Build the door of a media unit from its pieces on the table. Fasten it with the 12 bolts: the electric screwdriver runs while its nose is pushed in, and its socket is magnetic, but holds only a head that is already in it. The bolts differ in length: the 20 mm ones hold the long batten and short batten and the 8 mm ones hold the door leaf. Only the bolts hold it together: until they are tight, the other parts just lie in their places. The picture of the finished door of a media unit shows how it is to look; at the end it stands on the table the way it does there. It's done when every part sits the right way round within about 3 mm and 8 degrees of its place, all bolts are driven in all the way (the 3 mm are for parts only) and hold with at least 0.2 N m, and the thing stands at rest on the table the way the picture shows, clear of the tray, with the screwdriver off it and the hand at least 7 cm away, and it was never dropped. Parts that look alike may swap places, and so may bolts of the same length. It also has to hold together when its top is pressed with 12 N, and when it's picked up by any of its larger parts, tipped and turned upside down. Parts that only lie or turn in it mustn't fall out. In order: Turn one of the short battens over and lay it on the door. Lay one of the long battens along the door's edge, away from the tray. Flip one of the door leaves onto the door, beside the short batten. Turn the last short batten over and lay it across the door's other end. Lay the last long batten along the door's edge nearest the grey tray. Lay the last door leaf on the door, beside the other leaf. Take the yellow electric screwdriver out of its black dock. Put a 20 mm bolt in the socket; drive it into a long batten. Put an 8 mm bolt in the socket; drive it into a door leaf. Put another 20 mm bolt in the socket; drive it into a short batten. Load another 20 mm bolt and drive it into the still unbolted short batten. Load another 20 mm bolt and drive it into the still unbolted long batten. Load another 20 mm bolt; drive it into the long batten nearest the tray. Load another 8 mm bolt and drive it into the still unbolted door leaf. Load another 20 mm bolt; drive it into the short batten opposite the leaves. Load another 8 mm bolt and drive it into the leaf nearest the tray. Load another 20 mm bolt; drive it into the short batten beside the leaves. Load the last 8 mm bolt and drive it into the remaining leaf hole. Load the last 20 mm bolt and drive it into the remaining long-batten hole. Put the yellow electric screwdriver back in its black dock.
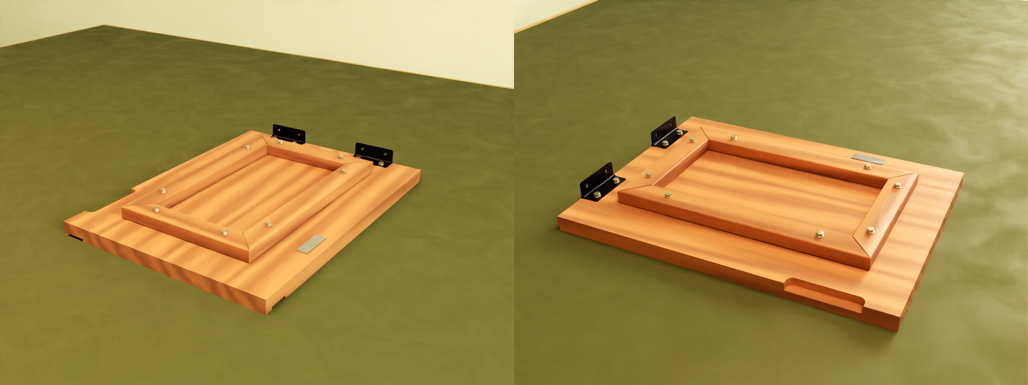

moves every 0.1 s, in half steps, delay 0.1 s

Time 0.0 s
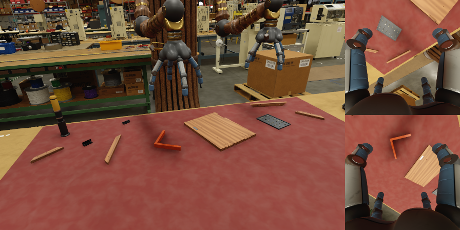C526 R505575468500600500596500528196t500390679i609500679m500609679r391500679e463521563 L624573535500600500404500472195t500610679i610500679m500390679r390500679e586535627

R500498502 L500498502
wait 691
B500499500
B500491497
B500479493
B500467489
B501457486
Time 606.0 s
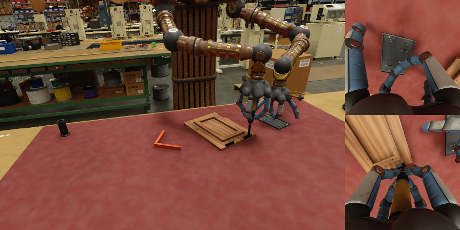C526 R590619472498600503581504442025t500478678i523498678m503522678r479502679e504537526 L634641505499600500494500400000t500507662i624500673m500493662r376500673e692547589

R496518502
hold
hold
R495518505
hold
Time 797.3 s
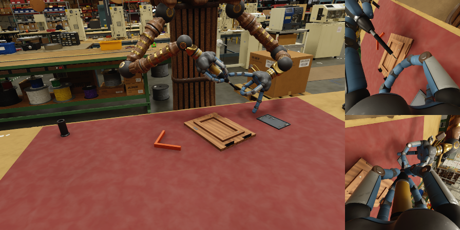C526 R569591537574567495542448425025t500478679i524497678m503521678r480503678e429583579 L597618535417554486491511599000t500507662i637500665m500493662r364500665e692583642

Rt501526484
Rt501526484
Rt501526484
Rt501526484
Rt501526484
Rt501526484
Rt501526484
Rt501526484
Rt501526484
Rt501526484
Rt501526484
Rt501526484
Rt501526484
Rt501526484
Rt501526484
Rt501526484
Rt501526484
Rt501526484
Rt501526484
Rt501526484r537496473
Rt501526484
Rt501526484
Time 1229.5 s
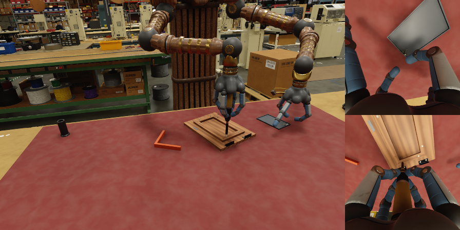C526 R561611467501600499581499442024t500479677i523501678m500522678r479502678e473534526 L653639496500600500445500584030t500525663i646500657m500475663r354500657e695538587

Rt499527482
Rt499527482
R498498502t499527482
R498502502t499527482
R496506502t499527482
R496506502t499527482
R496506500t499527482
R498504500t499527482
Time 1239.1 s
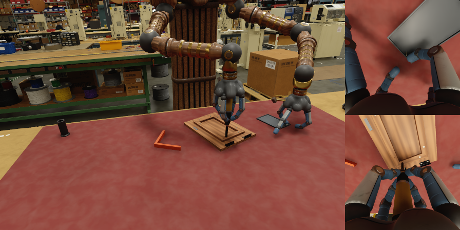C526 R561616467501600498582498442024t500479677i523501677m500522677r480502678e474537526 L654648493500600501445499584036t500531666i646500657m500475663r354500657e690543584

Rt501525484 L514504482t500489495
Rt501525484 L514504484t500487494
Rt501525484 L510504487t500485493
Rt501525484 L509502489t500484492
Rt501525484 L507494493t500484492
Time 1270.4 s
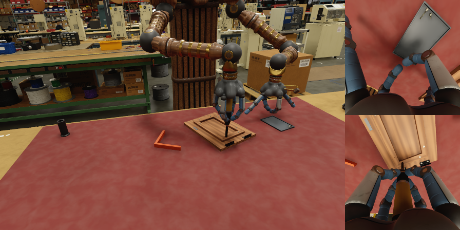C526 R561616467501600499581498442024t500479677i523500677m501522677r480502678e474536526 L635640522500600500517501401006t500513663i646500657m500487663r356500659e691571609

L492498501
hold
hold
hold
hold
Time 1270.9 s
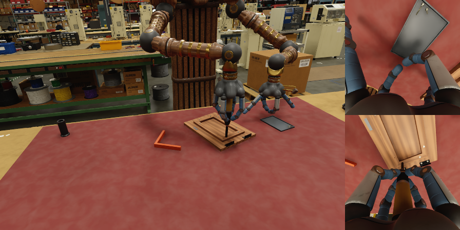C526 R561616467501600499581498442024t500479677i523500677m501522677r480502678e474536526 L634640522500600501514501401006t500513663i646500657m500487663r356500659e691570609

hold
hold
hold
hold
hold
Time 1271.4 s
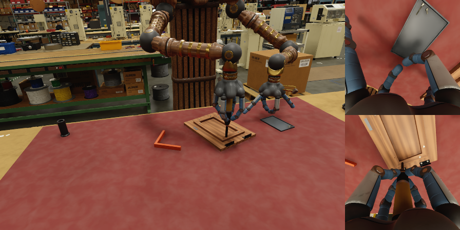C526 R561616467501600499581498442024t500479677i523500677m501522677r480502678e474536526 L634640522500600501514501401006t500513663i646500657m500487663r356500659e691570609

hold
hold
hold
hold
hold
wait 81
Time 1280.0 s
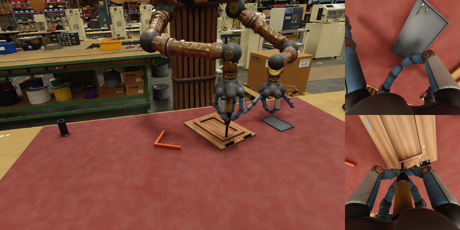C526 R561616467501600499581498442024t500479677i523500677m501522677r480502678e474536526 L634640522500600501514501401006t500513663i646500657m500487663r356500659e691570609

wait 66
L494498501500498500500
L488498497500494500500
L481498496500492498500
L479500496500492498500
L480500498498494500500
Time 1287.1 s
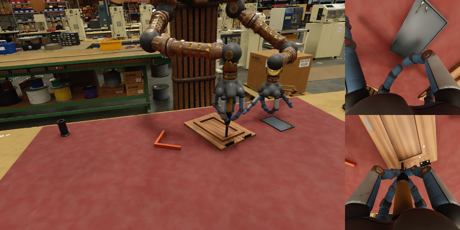C526 R561616467501600499581498442024t500479677i523500677m501522677r480502678e474536526 L631640521500600501519500402006t500513663i646500657m500487663r356500659e689572607

L482500498498494500500
L488498497500494500500
hold
hold
hold
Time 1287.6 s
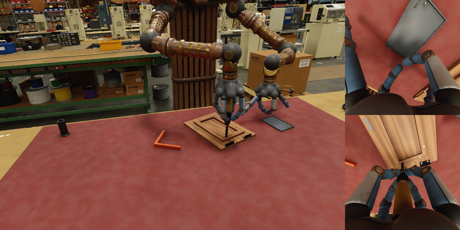C526 R561616467501600499581498442024t500479677i523500677m501522677r480502678e474536526 L628640520500600500523500403006t500513663i646500657m500487663r356500659e687572606

hold
hold
hold
hold
hold
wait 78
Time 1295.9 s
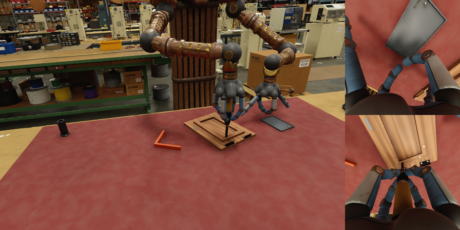C526 R561616467501600499581498442024t500479677i523500677m501522677r480502678e474536526 L628640520500600500523500403006t500513663i646500657m500487663r356500659e687572606

hold
hold
hold
hold
hold
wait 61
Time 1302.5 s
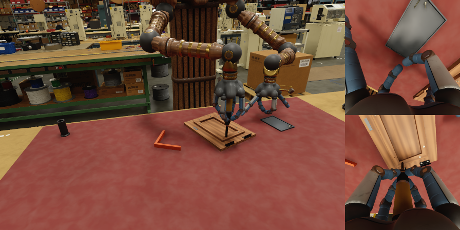C526 R561616467501600499581498442024t500479677i523500677m501522677r480502678e474536526 L628640520500600500523500403006t500513663i646500657m500487663r356500659e687572606

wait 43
Rt500521488i470500481m499470481r530498480
Rt500515492i477500487m499478487r523498486
Rt500510495i484500492m499485492r515497491
Rt500508497i488500495m499489495r512498494
R496514502t500506497i491500496m499491496r509498495
Rt500505498i493500497m499493497r507498497
Rt500504499i494500498m499495498r506498498
Rt500503499i495500498m499496498r505498498
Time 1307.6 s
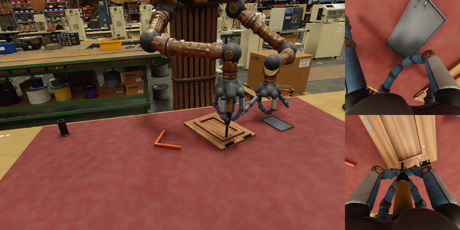C526 R561616467501600499581498442027t500477679i524500678m501524678r478502678e474536526 L628640520500600500523500403006t500513663i646500657m500487663r356500659e687572606

Ri496500498r504498498
Rt500503499i497500499m499497499
Rt500504498i495500498m499495498r505498498
Rt500511494i484500492m499485492r516498492
Rt500520488i471500483m499472483r528498483
Rt500526483i463500475m499463475r537499474
Rt500526483m499464476
hold
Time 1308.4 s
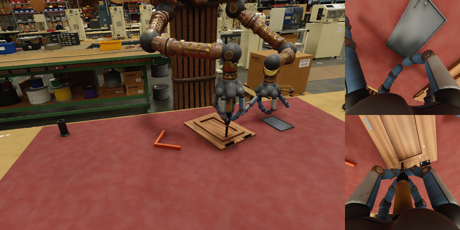C526 R561616467501600499581498442024t500479678i523500677m501522677r480502678e474536526 L628640520500600500523500403006t500513663i646500657m500487663r356500659e687572606

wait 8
R492508503500500496500r535499475
R482500504498500486500
R472496505497500476500
R464500506498500470500
R463506507498500468500e420542538
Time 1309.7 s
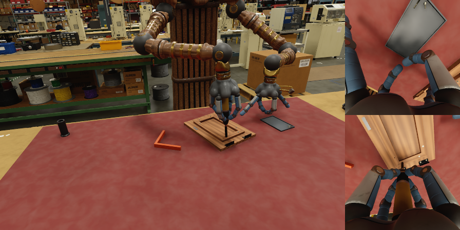C526 R558616467513599497581488442024t500479678i523500677m501522677r480502678e466539529 L628640520500600500523500403006t500513663i646500657m500487663r356500659e688573606

R461508507496500468500
R463508507496500468500
R466508504499500472500
R474504503500500480500
R484498502499500488500
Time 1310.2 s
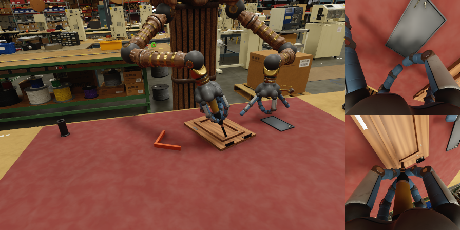C526 R550617468540592495574465443024t500479678i523500678m501523677r480502678e446552541 L628640520500600500523500403006t500513663i646500657m500487663r356500659e688573606

R496486502
R511474505m500465476
R515472504
R510484503
hold
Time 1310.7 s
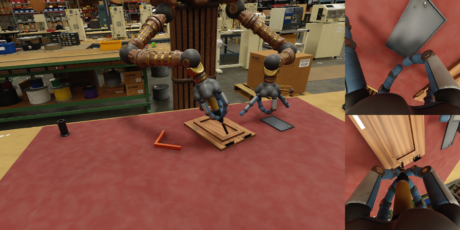C526 R551613468543590495573462443024t500479678i523500678m501522677r480502678e443553543 L628640520500600500523500403006t500513663i646500657m500487663r356500659e688573606

hold
hold
Rt500526483
hold
hold
hold
hold
hold
hold
hold
hold
hold
hold
hold
hold
hold
hold
hold
hold
Rr535499476
hold
hold
hold
hold
hold
hold
hold
hold
hold
hold
hold
Rr535500476
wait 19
Rt500527482 L503490496500502500500
L511480489500506500500
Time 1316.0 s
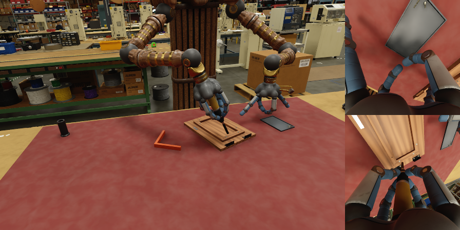C526 R551613468543590495573462443024t500479678i523500678m501522677r480502678e444553542 L628640520500600500523500403006t500513663i646500657m500487663r356500659e688573606

L521474473500510500500
L531472458500516500500
L543476442500522500500
L554484431498524500500
L557498425498526500500
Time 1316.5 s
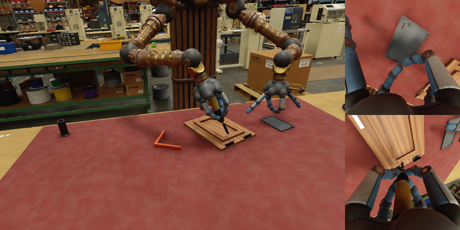C526 R551613468543590495573462443024t500479678i523500678m501522677r480502678e444553542 L636634509500600501508501400006t500513663i646500657m500487663r356500659e689566600

R498496502 L554510429498526500500
L545518442498520498500
L535522459498514498500
L521520477498508498500
L511516493498504498500
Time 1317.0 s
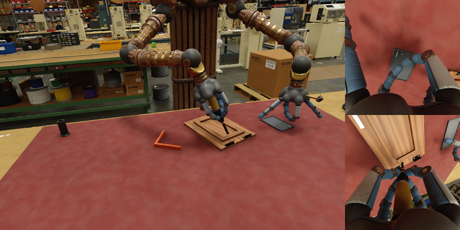C526 R551613468543590495573462443024t500479678i523500678m501522677r480502678e443553542 L649638493500600501489501401006t500513663i646500657m500487663r356500659e687559590

L504510500
L500502502498500500500
hold
hold
hold
hold
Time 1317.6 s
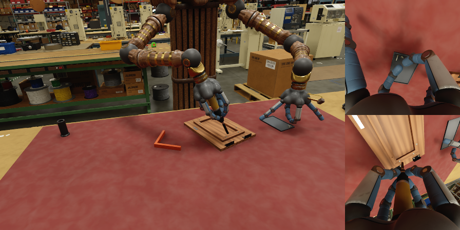C526 R551613468543590495573462443024t500479678i523500678m501522677r480502678e443553542 L650640492500600500488500401006t500513663i646500657m500487663r356500659e686559590

hold
hold
hold
hold
hold
hold
hold
Rm500465477
hold
hold
hold
hold
hold
hold
Rr534499477
hold
hold
hold
hold
hold
hold
hold
hold
hold
hold
hold
hold
Rr534500477
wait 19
L500498502500498500500
L500498504500490500500
L500500504500478500500
L501500506500464500500
L501500506500452500500
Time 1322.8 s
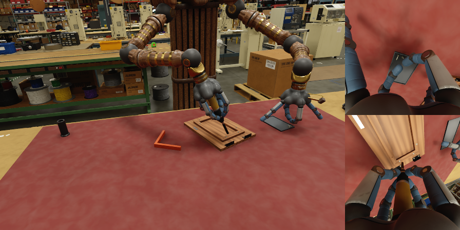C526 R551613468543590495573462443024t500479678i523500678m501522677r480502678e443553542 L650640492500600500500500400006t500513663i646500657m500487663r356500659e686560590

L503498506500440500500
L505496505500432498500e488516501
L503498508500428498500
L503498508500428500500
L503498508500428500500
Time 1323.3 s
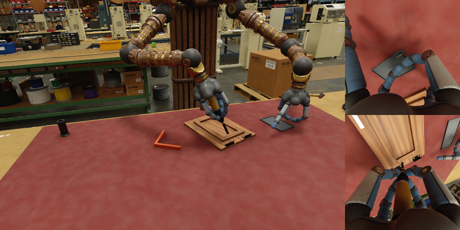C526 R551613468543590495573462443024t500479678i523500678m501522677r480502678e444553542 L651640494500600500558500419006t500513663i646500657m500487663r356500659e684565593

L503498506500430500500
L503498506500430500500e482516500
L503498506500428498500
L503500508500428498500
L501500508500432500500
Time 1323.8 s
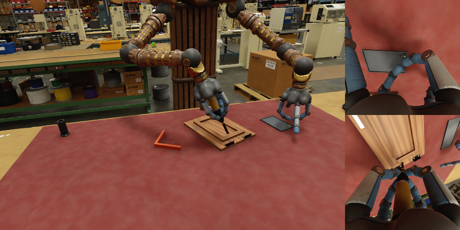C526 R551613468543590495573462443024t500479678i523500678m501522677r480502678e444553543 L652640495500600500598500481006t500513663i646500657m500487663r356500659e679573596

L501498506500440500500
L501498506500452500500
L501500506500466500500
L502500504500478498500
L500498502
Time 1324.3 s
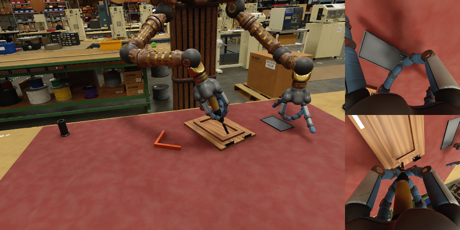C526 R551613468543590495573462443024t500479678i523500678m501522677r480502678e444553543 L653640496500600500598500521006t500513663i646500657m500487663r356500659e676578598

L498498502500498500500
hold
hold
L500498502
hold
hold
hold
hold
hold
hold
hold
hold
hold
hold
hold
hold
Rr533499478
hold
hold
Rt500528481
hold
hold
hold
hold
hold
hold
hold
hold
hold
hold
hold
Rr533500478
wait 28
Rt499528481
Rt499528481m499465476
Rt499528481
Rt499528481
Rt499528481m500465476
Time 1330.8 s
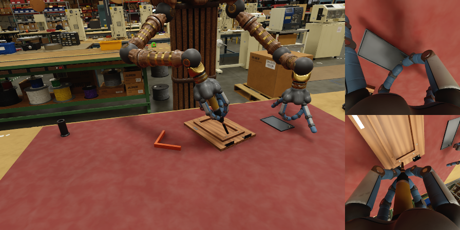C526 R551613468543590495573462443024t500479678i523500677m501522677r479502678e444553543 L653641496500600500597500523006t500513663i646500657m500487663r356500659e676578598

Rt499528481
Rt499528481 L500498502500502500500t500503499m500497500e505490489
Rt499528481 L498496502500510500500t500509499m500491500
Rt499528481 L494496503500522500500t500511500m500489500
Rt499528481 L491496505500540500500
Rt499528481 L489494505500552500500
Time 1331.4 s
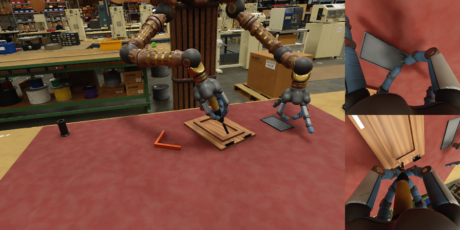C526 R551613468543590495573462443024t500479678i523500678m501522677r479502678e444553543 L651640496500600500600500506026t500523663i646500657m500477662r356500659e678576597

Rt499528481 L487494506500556500500
Rt499528481 L485496506500554500500
Rt499528481 L490496503500540500500
Rt499528481 L494496503500524500500
Rt499528481 L496496502500512500500
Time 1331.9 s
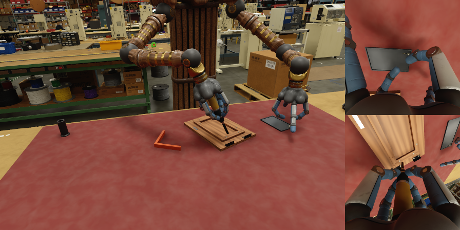C526 R551613468543590495573462443024t500479678i523500678m501522677r479502678e444553543 L649640497501600500594500466029t500524663i646500657m500476663r356500659e680573596

Rt499528481
Rt499528481
Rt499528481
Rt499528481
Rt499528481
Rt499528481
Rt499528481
Rt499528481
Rt499528481
Rt499528481
Rt499528481
Rt499528481
Rt499528481
Rt499528481r533500479
Rt499528481
Rt499528481
Rt499528481
Rt499528481
Rt499528481
Rt499528481
Rt499528481
Rt499528481
Rt499528481
Rt499528481
Rt499528481
Rt499528481
Rt499528481
Rt499528481
Rt499528481
Rt499528481
Rt499528481r533500478
Rt499528481
Rt499528481
Rt499528481
Rt499528481
Rt499528481
Rt499528481
Rt499528481
Rt499528481
Rt499528481
Rt499528481
Rt499528481
Rt499528481
Rt499528481i464501475
Rt499528481
Rt499528481
Rt499528481
Rt499528481
Rt499528481
Rt499528481
Rt499528481
Rt499528481
Rt499528481
Rt499528481i464500475
Rt499528481
Rt499528481
Rt499528481
Rt499528481
Rt499528481
Rt499528481
Rt499528481
Rt499528481
Rt499528481
Rt499528481
Rt499528481
Rt499528481
Rt499528481
Rt499528481
Rt499528481
Rt499528481
Rt499528481
Rt499528481
Rt499528481
Rt499528481
Rt499528481
Rt499528481
Rt499528481
Rt499528481
Rt499528481
Rt499528481
Rt499528481
Rt499528481
Rt499528481
Rt499528481
Rt499528481
Rt499528481
Rt499528481
Rt499528481
Rt499528481
Rt499528481
Rt499528481
Rt499528481
Rt499528481
Rt499528481
Rt499528481
Rt499528481
Rt499528481
Rt499528481i464501476
Rt499528481
Rt499528481
Rt499528481
Rt499528481
Rt499528481
Rt499528481
Rt499528481
Rt499528481
Rt499528481
Rt499528481
Rt499528481
Rt499528481
Rt499528481
Rt499528481
Rt499528481
Rt499528481
Rt499528481
Rt499528481
Rt499528481
Rt499528481
Rt499528481
Rt499528481
Rt499528481
Rt499528481
Rt499528481
Rt499528481
Rt499528481m499465477
Rt499528481
Rt499528481
Rt499528481
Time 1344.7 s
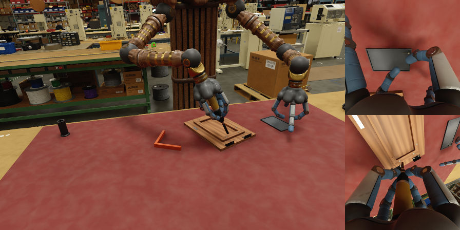C526 R551613468543590495573462443024t500479677i523500678m501523677r479502678e444553543 L649639497501600500593500463029t500524663i646500657m500476663r356500659e680573596

Rt499528481
Rt499528481
Rt499528481
Rt499528481
Rt499528481
Rt499528481
Rt499528481i464500476
Rt499528481
Rt499528480m500465476
Rt499528480
Rt499528481
Rt499528481
Rt499528481
Rt499528481
Rt499528481
Rt499528481
Rt499528481
Rt499528481
Rt499528481
Rt499528481
Rt499528481
Rt499528481
Rt499528481
Rt499528481
Rt499528481
Rt499528481
Rt499528481
Rt499528481
Rt499528481i464500475
Rt499528481
Rt499528481
Rt499528481
Rt499528481 L500500502
Rt499528481 L500504502
Rt499528481 L500512502
Rt499528481 L500520502
Rt499528481 L502526502
Rt499528481 L502528502498500502500
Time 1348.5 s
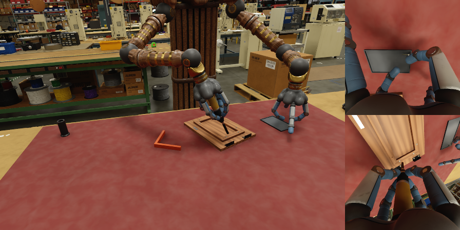C526 R551613468543590495573462443024t500479677i523500678m501523677r480502678e444553543 L649642497501600501593500463029t500524663i646500657m500476663r356500659e680574596

Rt499528481 L500526502
Rt499528481 L500520500
Rt499528481 L500514500
Rt499528481 L500508502
Rt499528481 L498504502
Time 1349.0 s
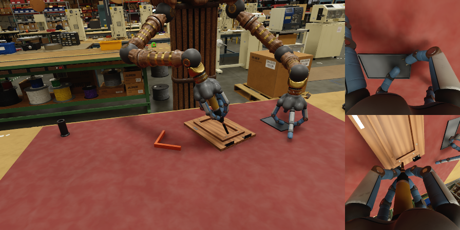C526 R551613468543590495573462443024t500479677i523500678m501523677r480502678e444553543 L649649496500600500593500463028t500523662i646500657m500476663r356500659e678576597

Rt499528481 Lt500502502
Rt499528481 Lt500503502
Rt499528481 Lt500503503
Rt499528481 Lt500504503
Rt499528481
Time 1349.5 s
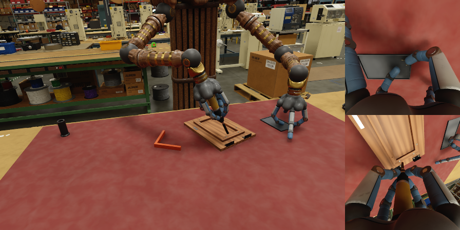C526 R551613468543590495573462443024t500479677i523500678m501523677r480502678e444553542 L649649496500600500593500463028t500523661i646500657m500476663r356500659e678576597

Rt499528481 Lt500504504
Rt499528481 L498504502
Rt499528481 L497504504t500504504
Rt499528481 L493504505t500504504
Rt499528481 L489506507t500504504
